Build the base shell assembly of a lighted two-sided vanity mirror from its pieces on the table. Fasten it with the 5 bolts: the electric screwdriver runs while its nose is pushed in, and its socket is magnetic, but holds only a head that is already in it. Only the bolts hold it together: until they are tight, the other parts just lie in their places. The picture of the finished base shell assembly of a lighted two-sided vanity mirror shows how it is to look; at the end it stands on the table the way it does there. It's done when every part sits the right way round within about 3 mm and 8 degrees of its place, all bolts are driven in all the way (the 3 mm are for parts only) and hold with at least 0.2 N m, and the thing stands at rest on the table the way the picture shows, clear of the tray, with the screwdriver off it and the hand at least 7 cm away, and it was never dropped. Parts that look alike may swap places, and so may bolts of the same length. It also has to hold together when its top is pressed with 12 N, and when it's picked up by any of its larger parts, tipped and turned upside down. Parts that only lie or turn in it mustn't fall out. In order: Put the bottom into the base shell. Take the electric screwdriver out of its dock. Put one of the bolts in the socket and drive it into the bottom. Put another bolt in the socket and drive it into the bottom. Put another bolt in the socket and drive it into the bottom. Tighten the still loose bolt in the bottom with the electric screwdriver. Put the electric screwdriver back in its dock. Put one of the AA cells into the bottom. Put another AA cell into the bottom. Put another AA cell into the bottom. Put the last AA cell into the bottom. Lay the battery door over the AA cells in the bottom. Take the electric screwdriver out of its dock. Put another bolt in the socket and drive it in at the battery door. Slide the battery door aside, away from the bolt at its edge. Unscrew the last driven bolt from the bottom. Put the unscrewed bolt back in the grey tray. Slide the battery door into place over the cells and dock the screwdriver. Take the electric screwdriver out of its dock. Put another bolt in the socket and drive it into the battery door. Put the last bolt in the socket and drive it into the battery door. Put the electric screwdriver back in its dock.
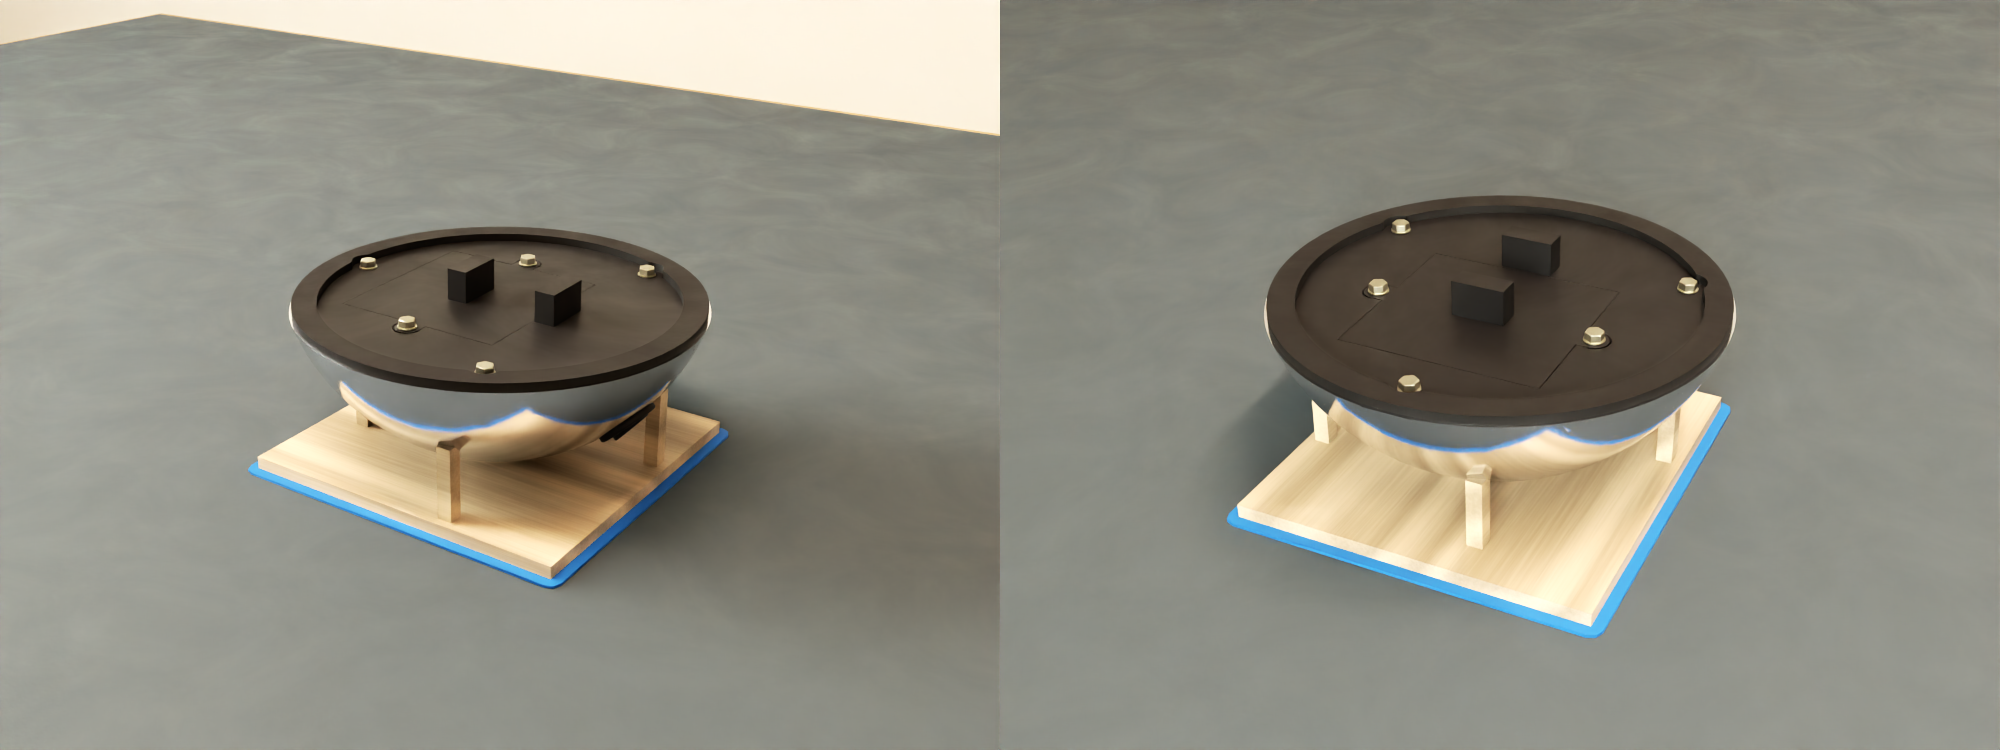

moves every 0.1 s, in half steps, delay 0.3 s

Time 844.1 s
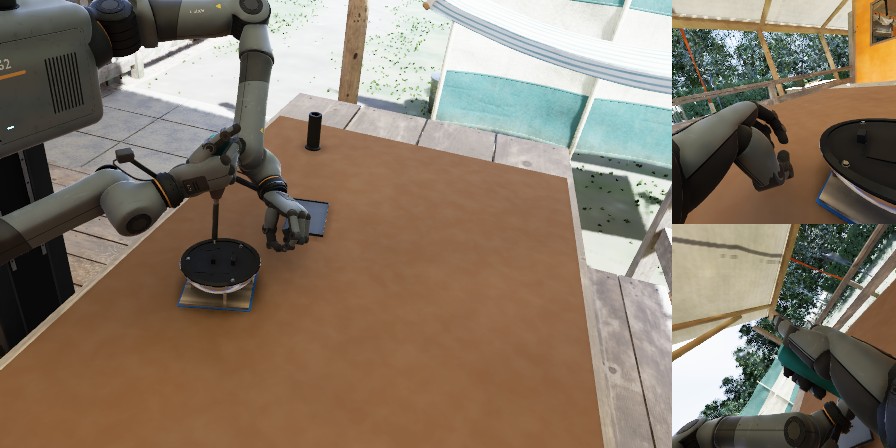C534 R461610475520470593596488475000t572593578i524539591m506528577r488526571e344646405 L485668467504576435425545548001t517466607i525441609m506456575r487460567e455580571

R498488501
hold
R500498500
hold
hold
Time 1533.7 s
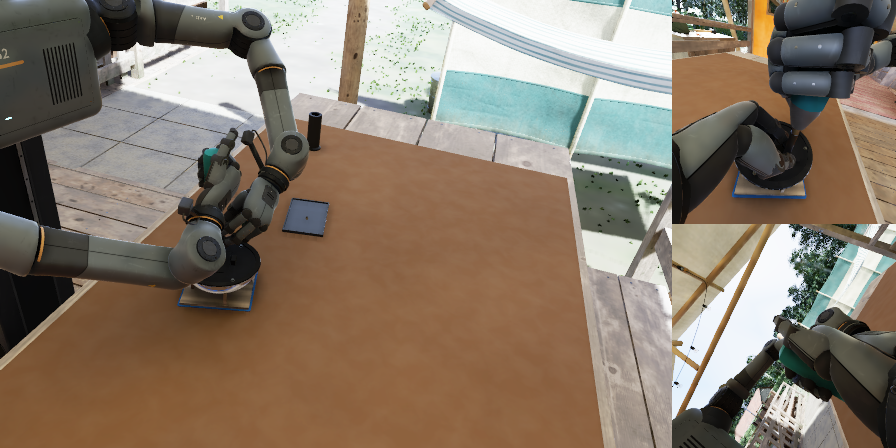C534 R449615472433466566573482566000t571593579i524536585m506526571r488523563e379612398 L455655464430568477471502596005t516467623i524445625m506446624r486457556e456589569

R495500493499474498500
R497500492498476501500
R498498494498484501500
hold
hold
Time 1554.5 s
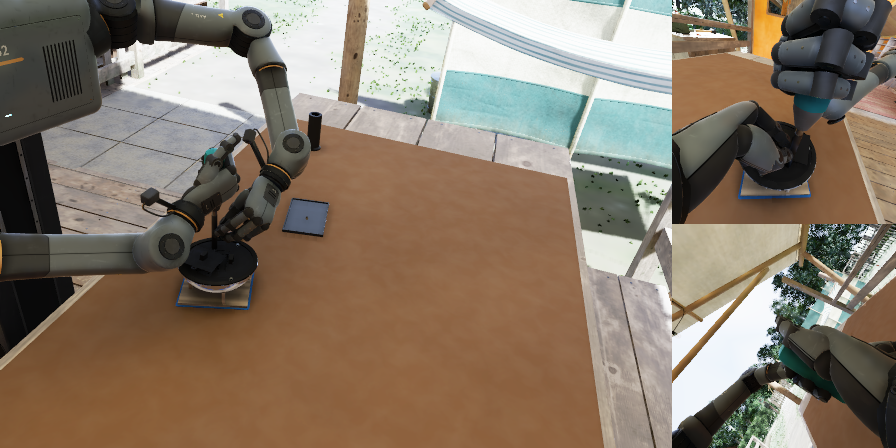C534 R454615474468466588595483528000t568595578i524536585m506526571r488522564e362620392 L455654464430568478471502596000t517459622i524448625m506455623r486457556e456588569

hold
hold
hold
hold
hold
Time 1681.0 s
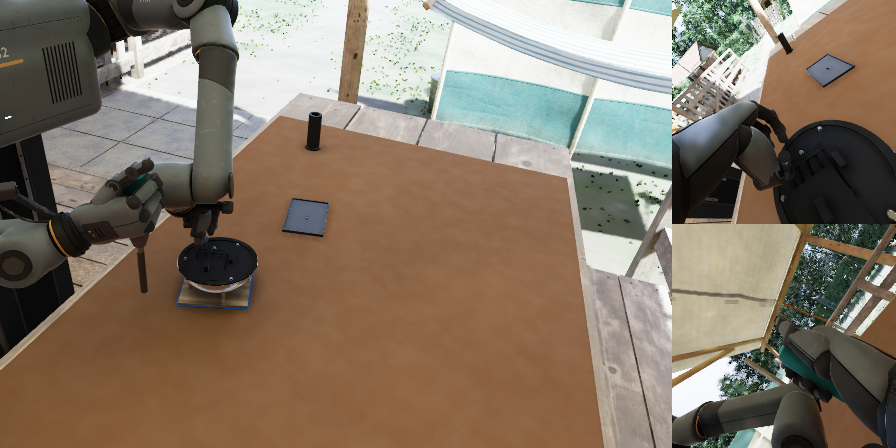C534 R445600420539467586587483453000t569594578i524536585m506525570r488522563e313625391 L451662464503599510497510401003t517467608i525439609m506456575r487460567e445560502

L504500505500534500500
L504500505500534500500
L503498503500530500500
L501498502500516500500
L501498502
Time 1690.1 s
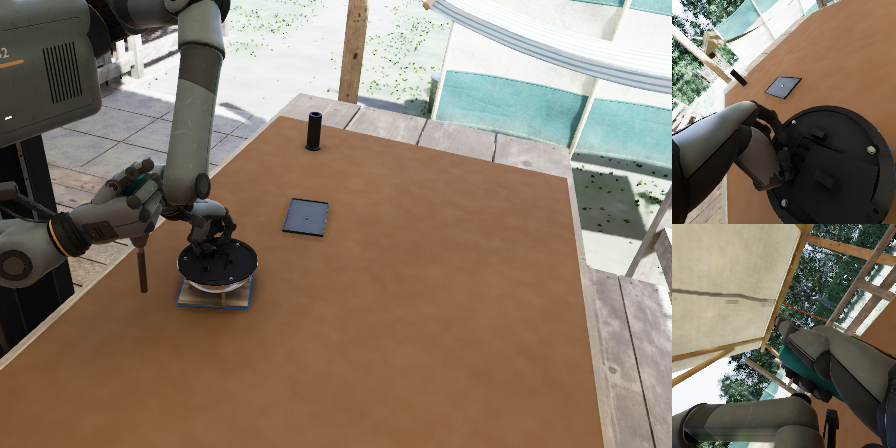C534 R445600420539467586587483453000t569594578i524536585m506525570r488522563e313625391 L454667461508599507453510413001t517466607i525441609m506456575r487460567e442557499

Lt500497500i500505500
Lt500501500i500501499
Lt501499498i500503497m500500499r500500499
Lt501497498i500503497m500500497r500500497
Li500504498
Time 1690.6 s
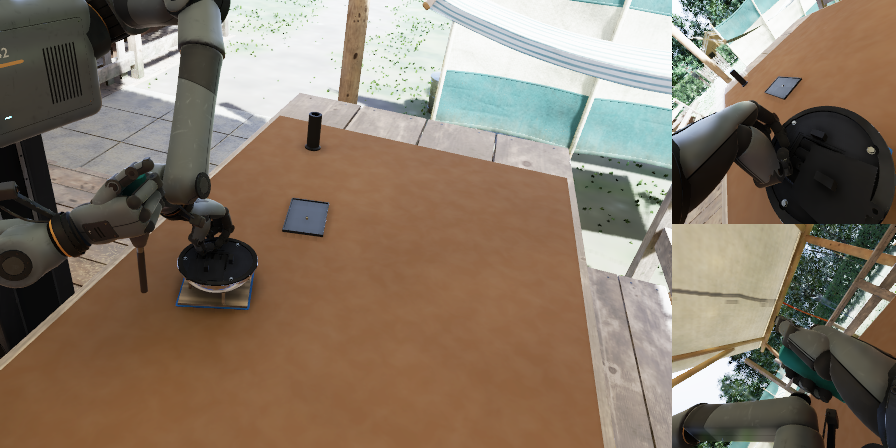C534 R445600420539467586587483453000t569594578i524536585m506525570r488522563e313625391 L454666461508599507453510412000t517463608i524447610m506456575r487460567e442557499

Lm500500497r500500497
Lm500500497r500500497
Lm500500497r500500497
L497500499m500500497r500500497
Lm500500497r500499498
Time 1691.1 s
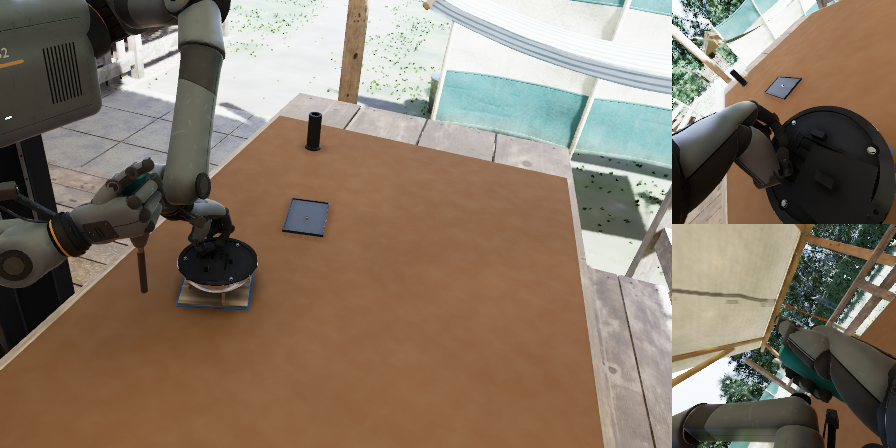C534 R445600420539467586587483453000t569594578i524536585m506525570r488522563e313625391 L454667461508599507453510413000t517463607i524447609m506456571r487460563e442557499

hold
Lm500500498r500499499
Lr500499499
hold
hold
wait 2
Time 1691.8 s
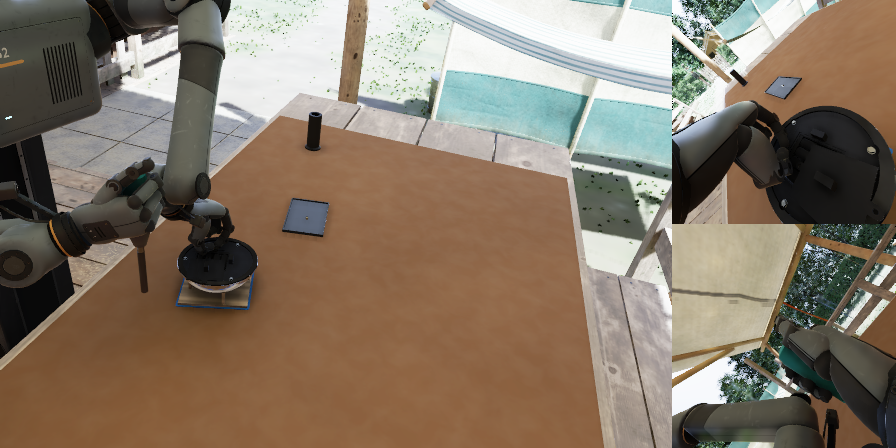C534 R445600420539467586587483453000t569594578i524536585m506525570r488522563e313625391 L454667461508599507453510412000t517462607i524447609m506456566r487458559e442557499

hold
hold
hold
hold
hold
L498500501
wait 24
L498500501500498500500
L498500501500486500500
L497500499500472500500
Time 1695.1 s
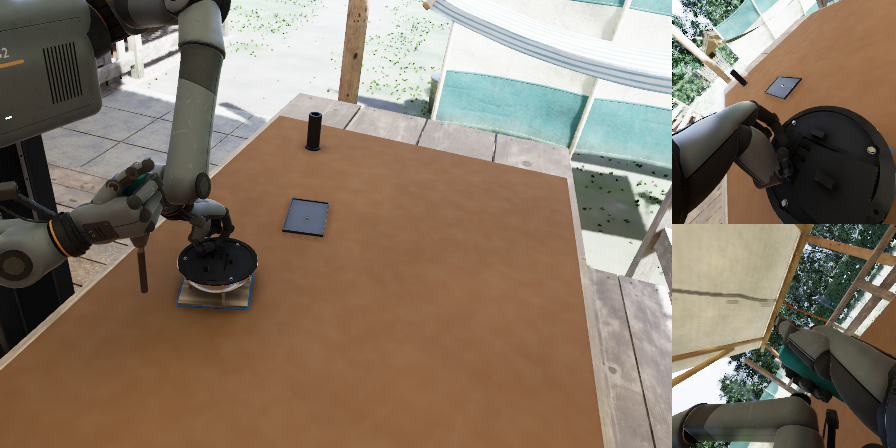C534 R445600420539467586587483453000t569594578i524536585m506525570r488522563e313625391 L454667461508599507453510413000t517462607i524447609m506456566r487458559e442557499

L497500499500464500500
L499500498500462500500
L499500498500462500500
L499500498500464500500
L499498498500464500500
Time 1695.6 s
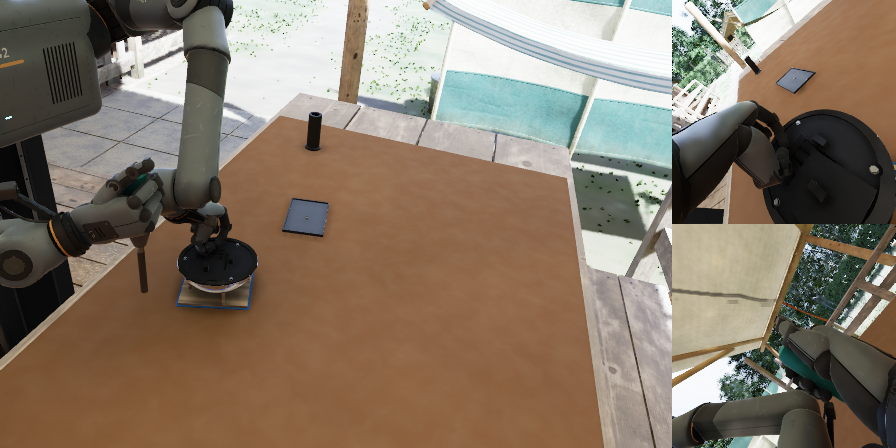C534 R445600420540467586587483453000t569594578i524536585m506525570r488522563e313625391 L454667461506599508472510404000t517462607i524447609m506456566r487458559e443560500

L499498498500464500500
L499498498500464500500
L499498498500464500500
L499498498500464500500
L499498498500464500500
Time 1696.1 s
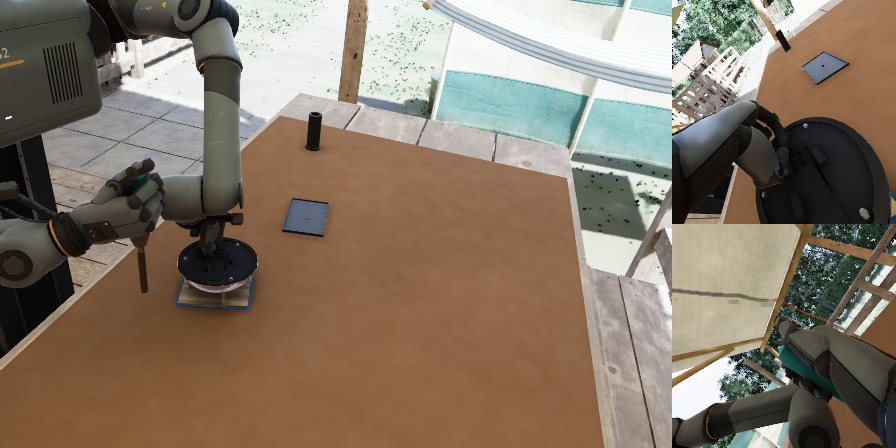C534 R445600420540467586587483453000t569594578i524536585m506525570r488522563e313625391 L455667462503599510506510401000t517462607i524447609m506456566r487458559e446566501

L499498498500464500500e506508506
L499498498500466500500
L499498498500480500500
L500498500500492500500
hold
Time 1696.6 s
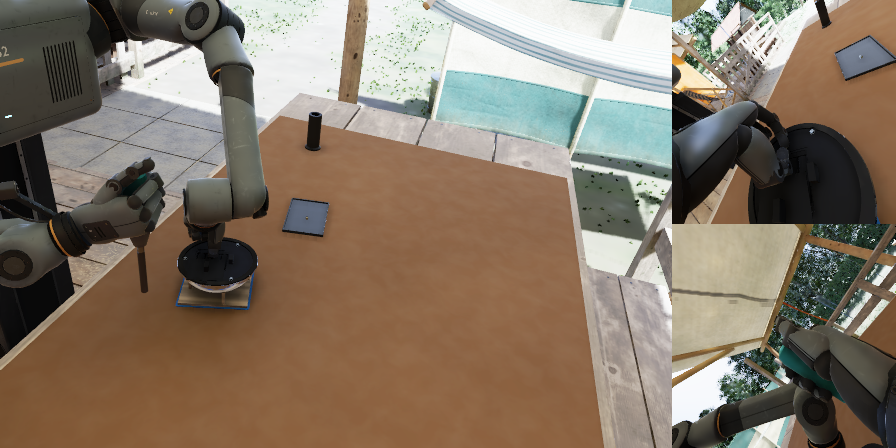C534 R445599420540467586587483453000t569594578i524536585m506525570r488522563e313624391 L455666462499599511539510409000t517462607i524447609m506456566r487458559e448570503

hold
hold
hold
hold
hold
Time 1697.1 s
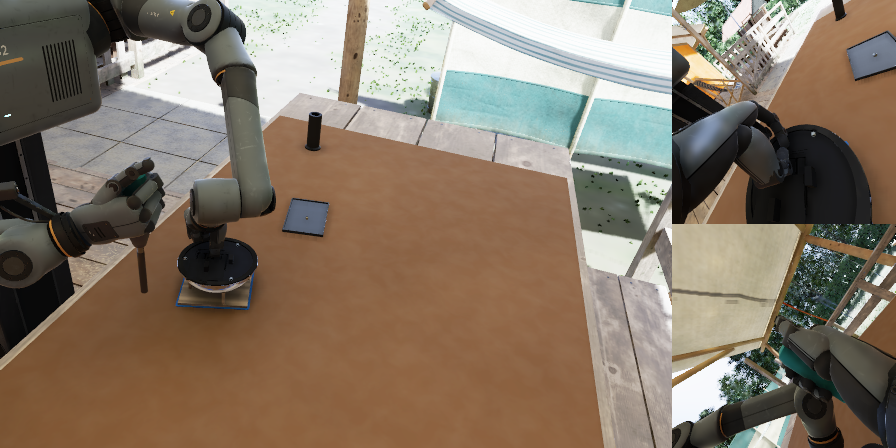C534 R445600420540467586587483453000t569594578i524536585m506525570r488522563e313624391 L455666462498599511545510411000t517462607i524447609m506456566r487458559e448571503

L498498501500496500500
L499498498500482500500
L499498498500470500500
L499498498499466498500
L499498498499464498500
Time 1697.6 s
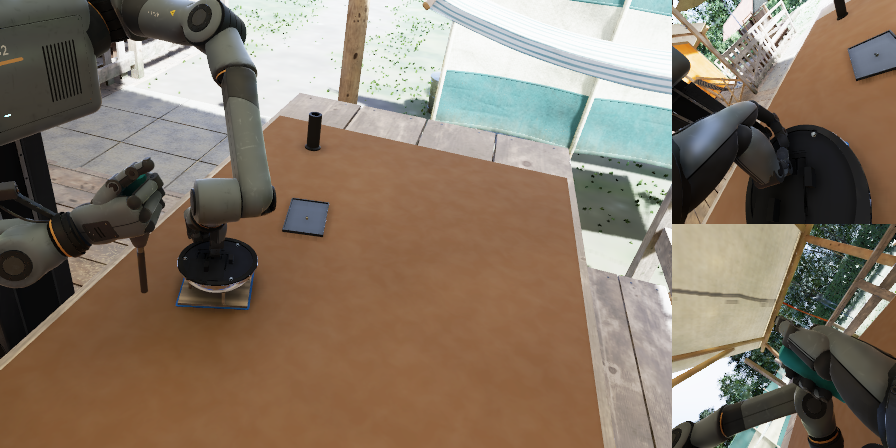C534 R445600420540467586587483453000t569594578i524536585m506525570r488522563e313624391 L455666462498599511550510414000t517462607i524447609m506456566r487458559e449571504

L501498497500462500500
L501498497498464501500
L501500497498464501500
L501500497500464500500
L501500497500464500500
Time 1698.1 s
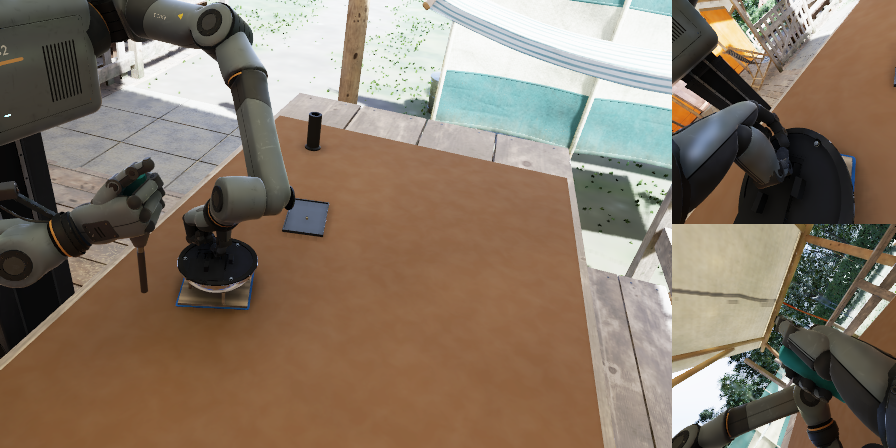C534 R445600420539467586587483453000t569594578i524536585m506525570r488522563e313624391 L456666463495599510574510433000t517462607i524447609m506456566r487458559e451574508

L501500497500464500500
L502498499500464500500
L502498499498464501500
L501500497498464501500
L501500497500470500500e507494521
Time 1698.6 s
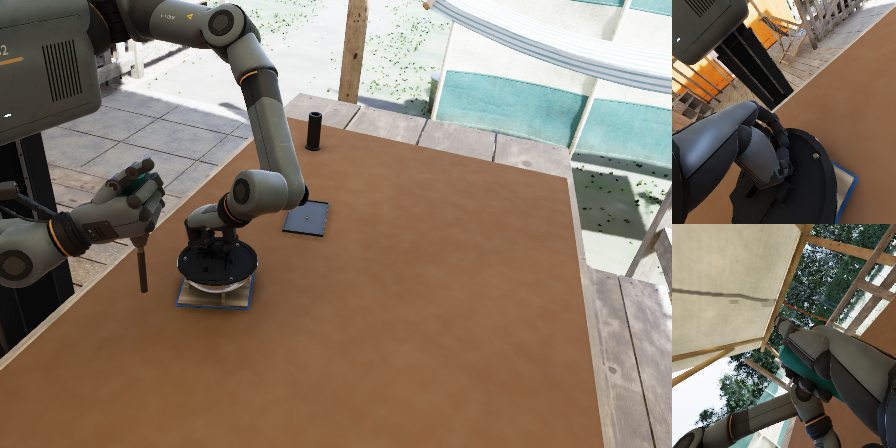C534 R445600420539467586587483453000t569594578i524536585m506525570r488522563e313624391 L456666463493599507592510462000t517462607i524447609m506456566r487458559e455575514

L502500499500482500500
hold
hold
hold
hold
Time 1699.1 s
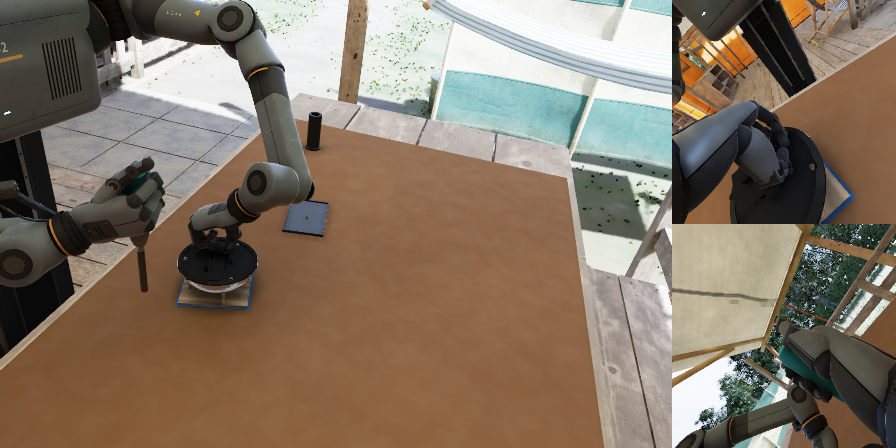C534 R444600420539467586587483453000t569594578i524536585m506525570r488522563e313623391 L455666464491599505599510486000t517462607i524447609m506456566r487458559e457575521

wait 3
L500500500500492500500
L502498499500476500500
L502498499500466500500
L502498499500466500500
L502498499500466500500
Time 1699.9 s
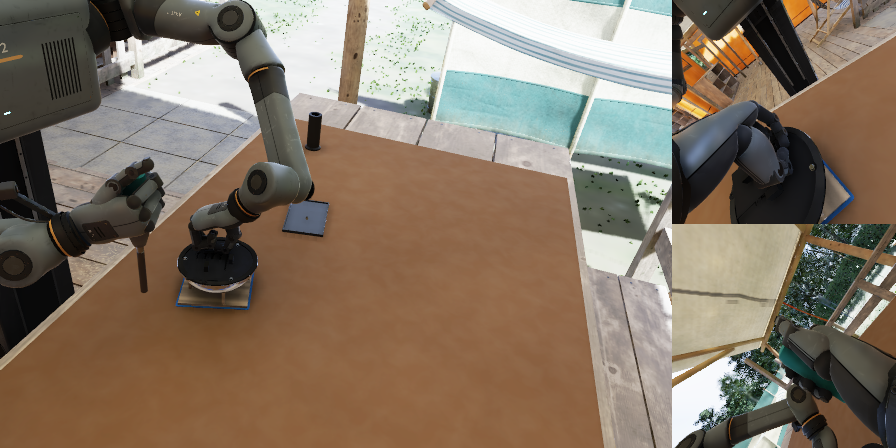C534 R445600420539467586587483453000t569594578i524536585m506525570r488522563e313623391 L455666464491599505599510489000t517462607i524447609m506456566r487458559e457574521

L502498499500464500500
L503498501500464500500
L503498501498464501500
L503500501498464501500
L503500501500464500500
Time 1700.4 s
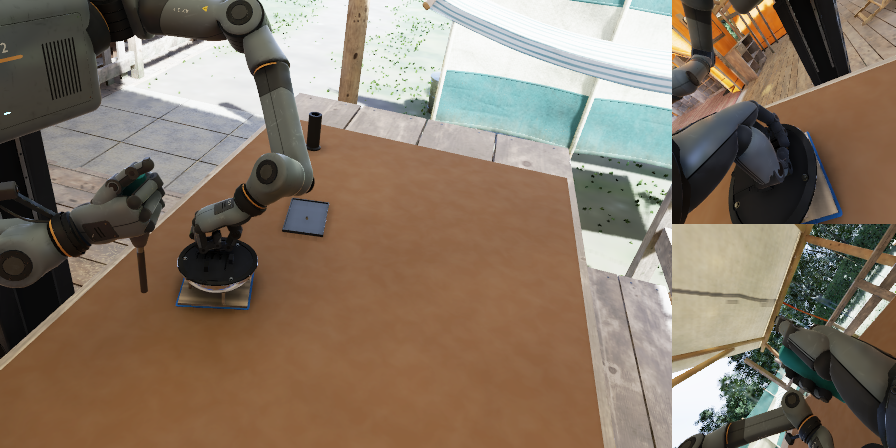C534 R445600420539467586587483453000t569594578i524536585m506525570r488522563e313623391 L455666464490599502597509521000t517462607i524447609m506456566r487458559e459573530

L503498501500464500500
L501498502500464500500
L501498502500464500500
L501498504500464500500
L501498504500474500500
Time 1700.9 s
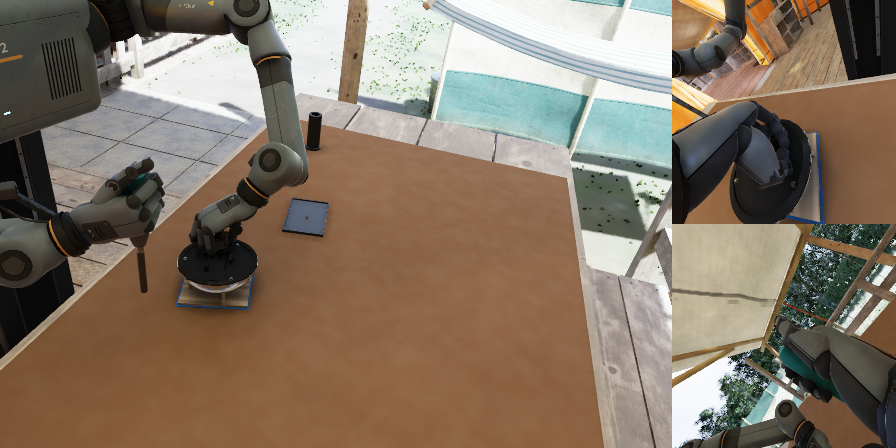C534 R444600420539467586587483453000t569594578i524536585m506525570r488522563e313623391 L454666465490599498585510553000t517462607i524447609m506456566r487458559e460572540

L501498502498488501500
hold
hold
hold
hold
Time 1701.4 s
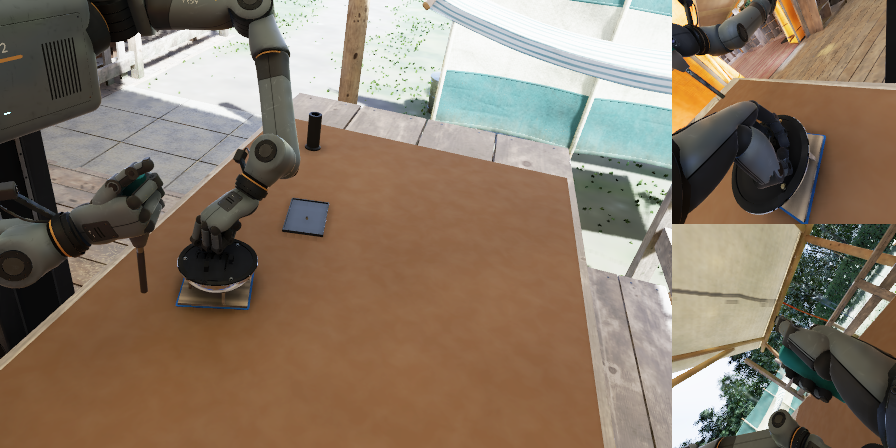C534 R444600420539467586587483453000t569594578i524536585m506525570r488522563e313623391 L454666465491599495568510573000t517462607i524447609m506456566r487458559e460570547

hold
hold
L501498502500498500500
L501498502500486500500
L501500502500474500500
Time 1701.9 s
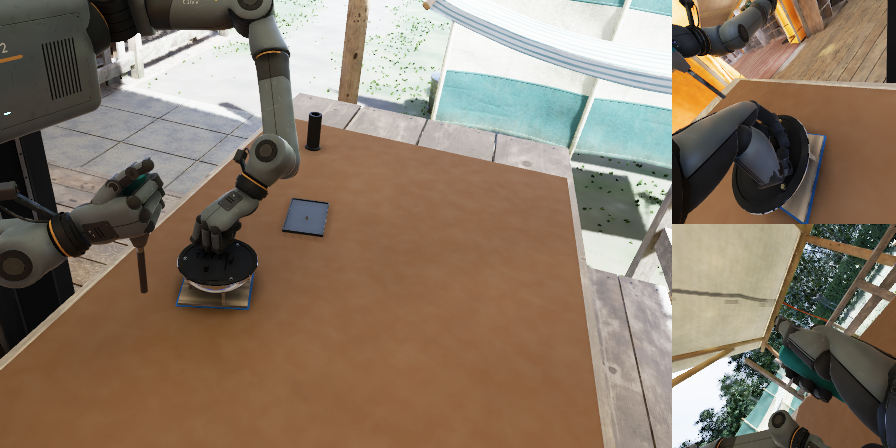C534 R445600420539467586587483453000t569594578i524536585m506525570r488522563e313623391 L454666465491599495568510573000t517462607i524447609m506456566r487458559e460571547

L501498504500468500500
L501498504500468500500
L501500502500468500500
L501500504499466498500
L501498504499466498500
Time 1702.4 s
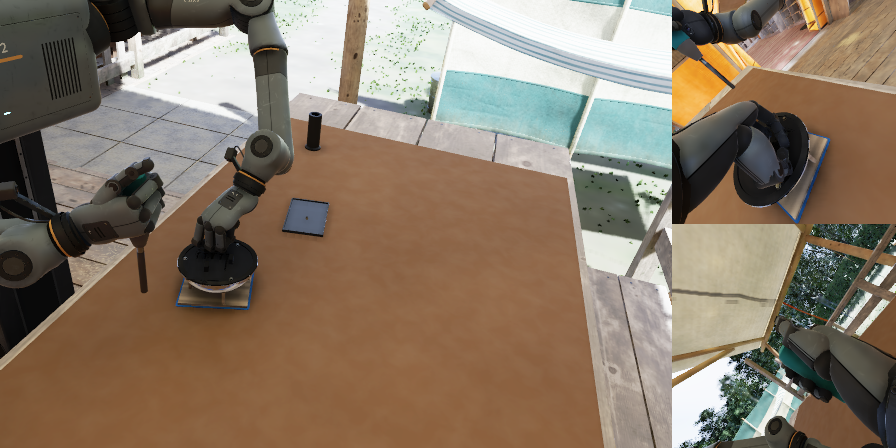C534 R445600420539467586587483453000t569594578i524536585m506525570r488522563e313623391 L454666465492599494553510584000t517462607i524447609m506456566r487458559e460570551

L501498504500468500500
L501498504500468500500
L501498504500468500500
L501498504500468500500
L501498504500466500500
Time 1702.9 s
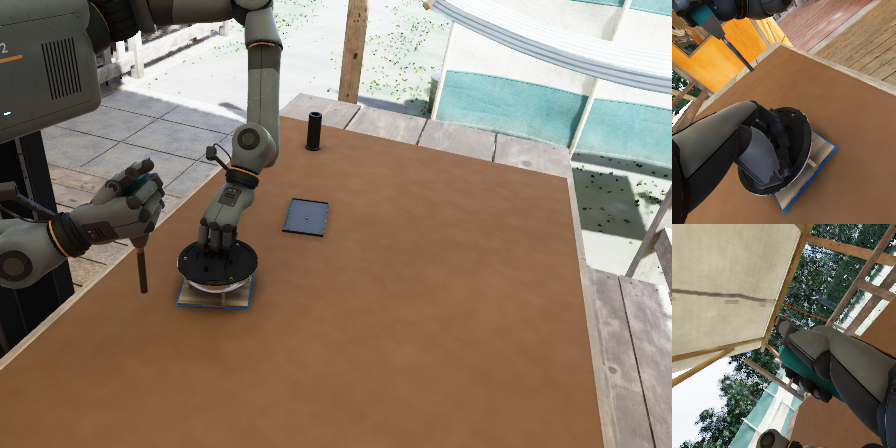C534 R445600419539467586587483453000t569594578i524536585m506525570r488522563e313623391 L453666465495600492521509597000t517462607i524447609m506456566r487458559e458567557

L501498504500466500500
L499498504500470500500
L499498504499482498500
hold
hold
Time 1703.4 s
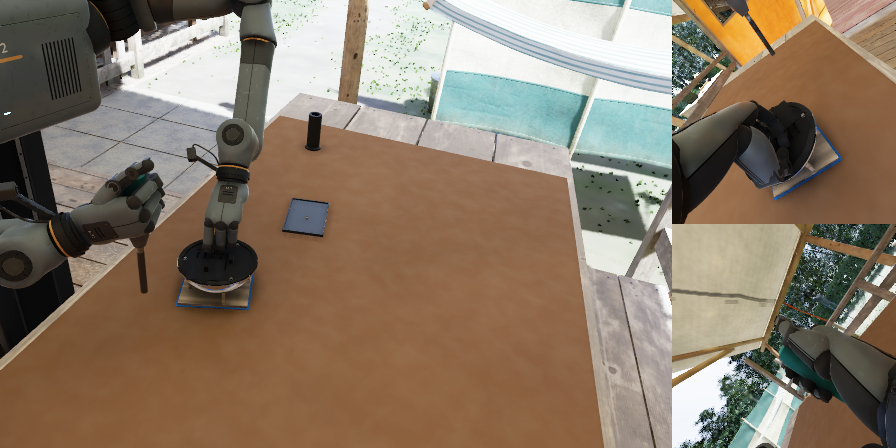C534 R445600420539467586587483453000t569594578i524536585m506525570r488522563e313623391 L453666464497600491494509599000t517462607i524447609m506456566r487458559e458564559

hold
hold
hold
hold
hold
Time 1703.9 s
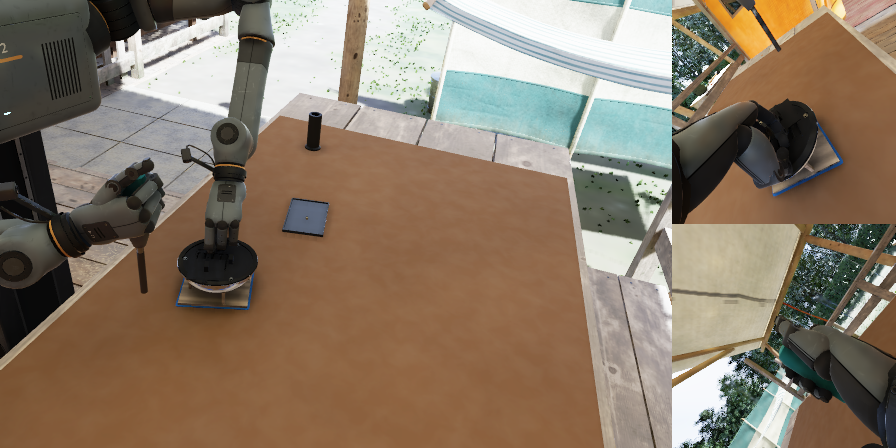C534 R445600419540467586587483453000t569594578i524536585m506525570r488522563e313623391 L453666464498600490488509599000t517462607i524447609m506456566r487458559e457564559

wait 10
L501498502
hold
hold
hold
hold
hold
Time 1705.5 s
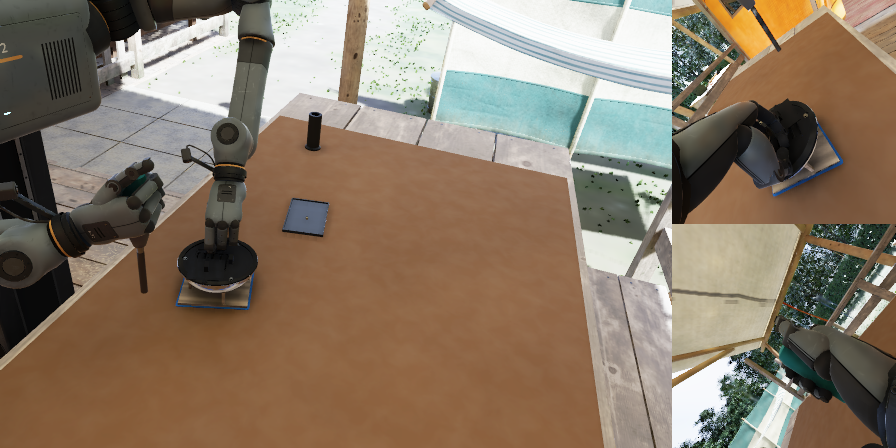C534 R445600420539467586587483453000t569594578i524536585m506525570r488522563e313623391 L453666464498600490488509599000t517462608i524447609m506456566r487458559e457564559

hold
hold
hold
hold
hold
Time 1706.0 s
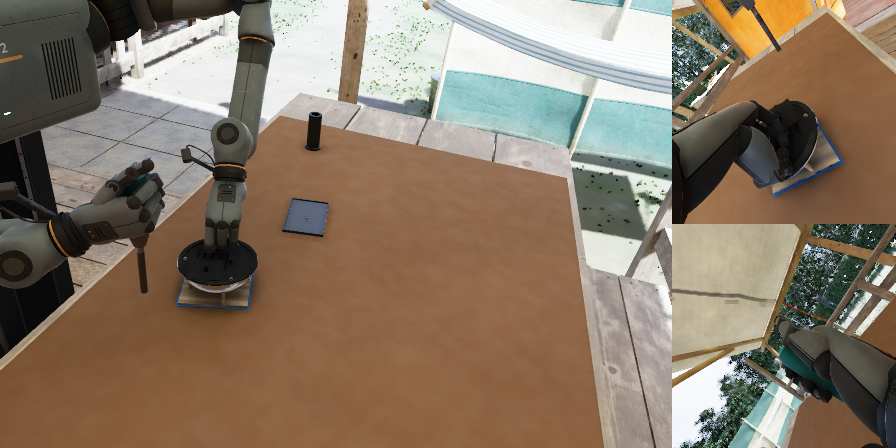C534 R445600420539467586587483453000t569594578i524536585m506525570r488522563e313623391 L453666464498600490488509599000t517462608i524447609m506456566r487458559e457564559

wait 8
Lt501498499i500503498
Lt500499499i500501499
Lt500501500i500499500
Lt500502500i500499500
Lt500503500i500498500
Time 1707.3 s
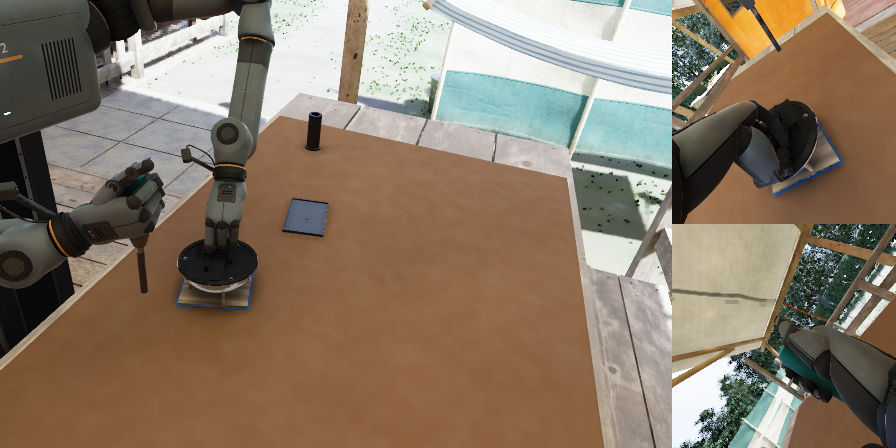C534 R445600420539467586587483453000t569594578i524536585m506525570r488522563e313623391 L453666464498600490488509599000t517462608i524447609m506456566r487458559e457564559

Lt500503500i500498499
L498500501t500505500i501494499m500500501r500500501
Lt500502500m500500505r500501504
Lt500501500i500497500m500500506r500501505
R498498501 Lm500500506r500501505
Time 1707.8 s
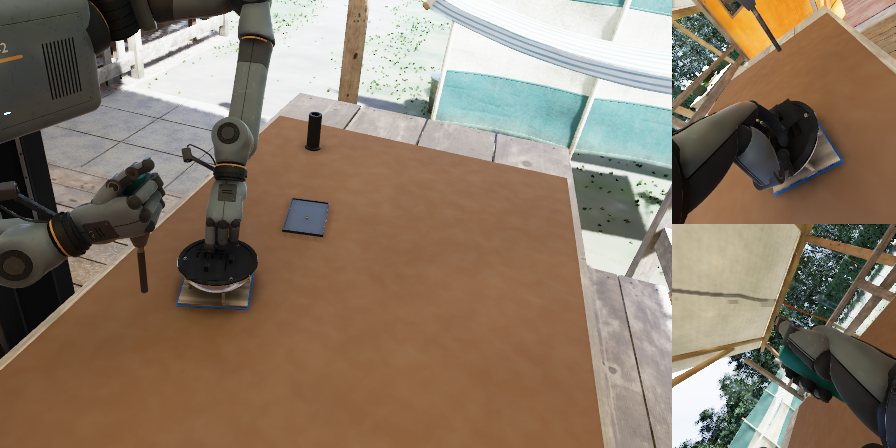C534 R445600420539467586587483454000t569594578i524536585m506525570r488522563e313623391 L453666465498600490488509599000t517466608i525444609m506456566r487458559e457564559

Lm500500504r500500504
hold
hold
L497496499m500500501
L499492498
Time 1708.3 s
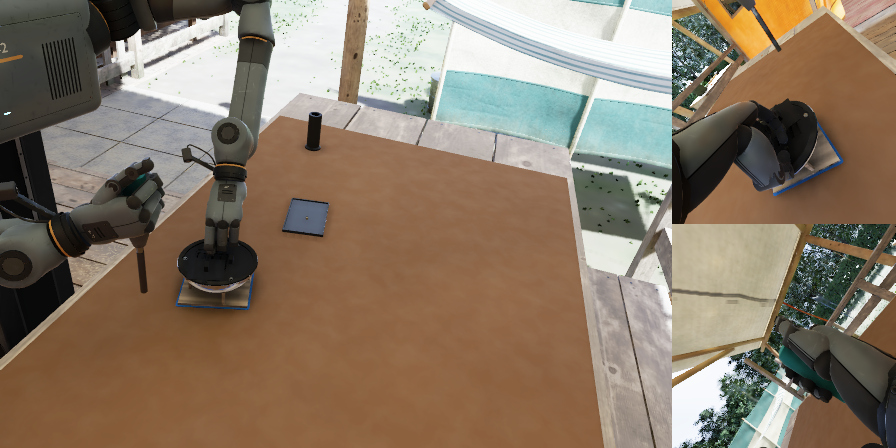C534 R444600420539467586587483453000t569594578i524536585m506525570r488522563e313623391 L453666465498600490489509599003t517467608i525440609m506456574r487459566e457564559

L500488500
L498488501500502500500
R501498502 L498492501500514500500
L500498500500528500500
L499500498501536502500
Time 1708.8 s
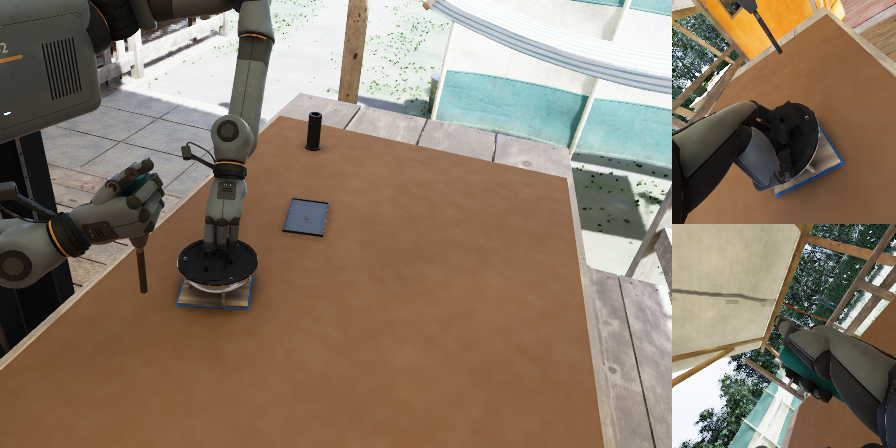C534 R444600420539467586587483453000t569594578i524536585m506525570r488522563e313623391 L452664464498600490489509599002t517467608i525440609m506456575r487459566e457562559

L499500498501538502500
L499500498500536500500
L500498500498536501500
L500498500500536500500
L497500499500536500500
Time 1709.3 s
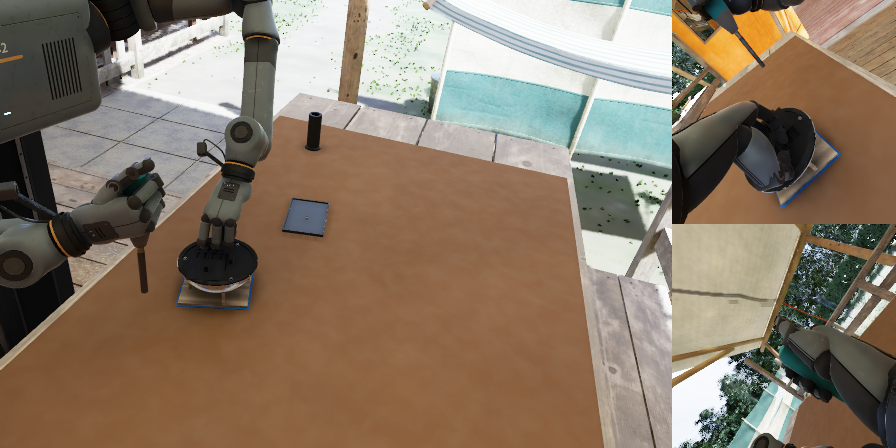C534 R445600420540467586587483453000t569594578i524536585m506525570r488522563e313623391 L453664465495600492517509598002t517467608i525440609m506456575r487459566e458564558

L497500499500536500500
L499500498500538500500
L499498498500536500500
L497500499500536500500
L498500501500536500500
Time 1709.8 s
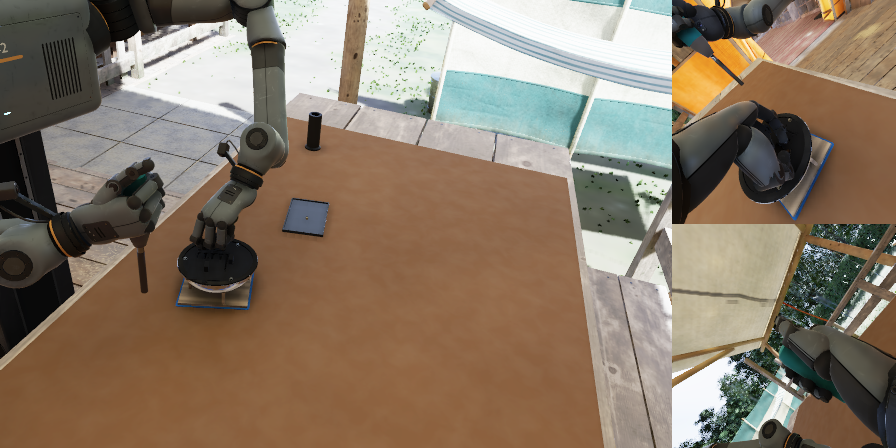C534 R445600420540467586587483453000t569594578i524536585m506525570r488522563e313623391 L453664465493599493549510587002t517467608i525440609m506456575r487459566e459567554

L498498501500538500500
L497498499500536500500
L497500499502536499500
L498500501502536499500e500502458
L498500501500536500500
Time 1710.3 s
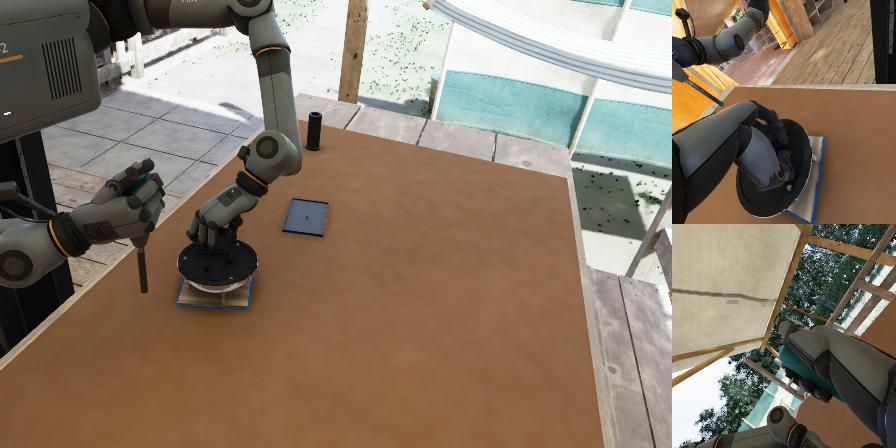C534 R445600420540467586587483453000t569594578i524536585m506525570r488522563e313623391 L454664465491599496576510564002t517467608i525440609m506456575r487459566e460569546

L498500501500536500500
L498500501500536500500
L499498498500536500500
L497500499502536499500
L498500501502536499500
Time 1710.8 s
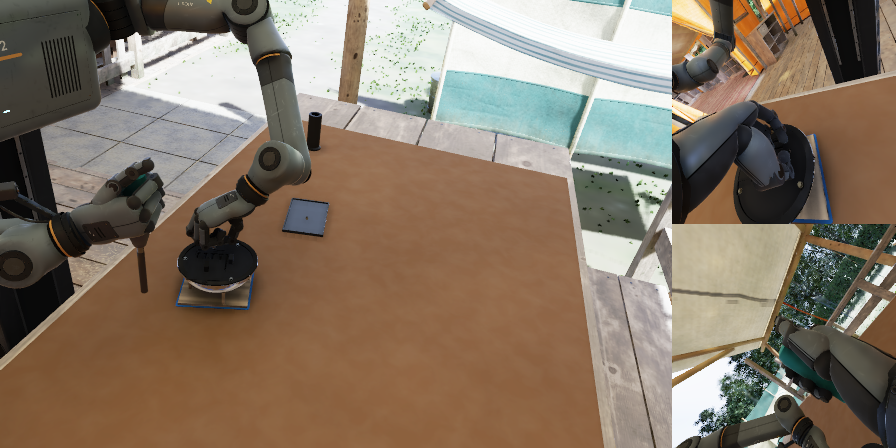C534 R445600420539467586587483453000t569594578i524536585m506525570r488522563e313622391 L455664465490599499593510535002t517467608i525440609m506456575r487459566e460571536

L498500501500536500500
L498500501500536500500
L496498501502536499500
L496498501502538499500
L498500501500538500500
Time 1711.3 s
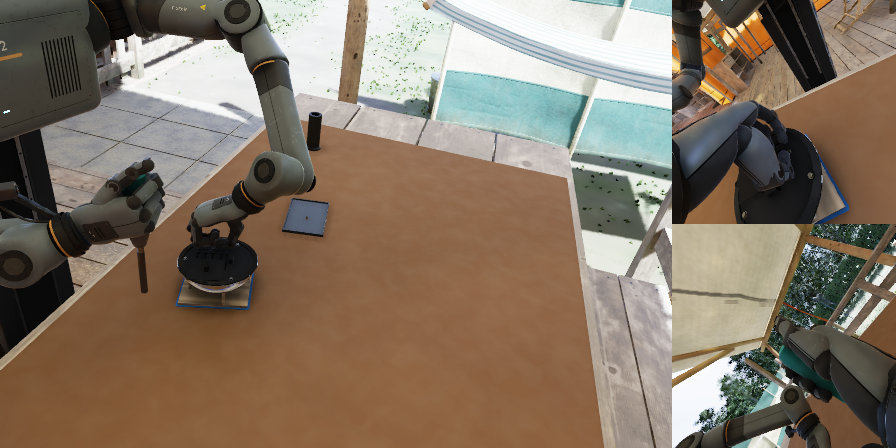C534 R445600420540467586587483453000t569594578i524536585m506525570r488522563e313622391 L455664464490599503599510501002t517467608i525440609m506456575r487459566e459573527

L498500501500536500500
L498498501500536500500
L498500501500536500500
L498500501499536498500e485492469
Re499506498 L498500501499536498500
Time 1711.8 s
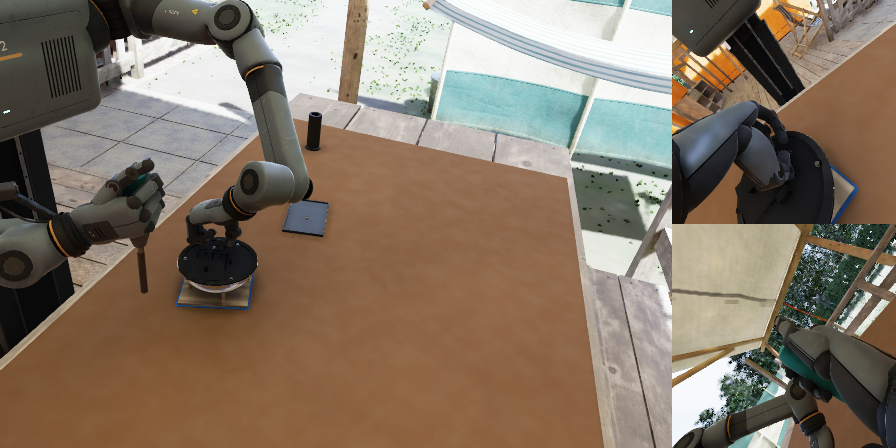C534 R445600420540467586587483453000t569594578i524536585m506525570r488522563e313622391 L455664464492599506594510467002t517467608i525440609m506456575r487459566e456574518

L497498503502536499500
Rr500502494 L496498501502536499500
L496500501500536500500
L498498501500536500500
L496500501500538500500
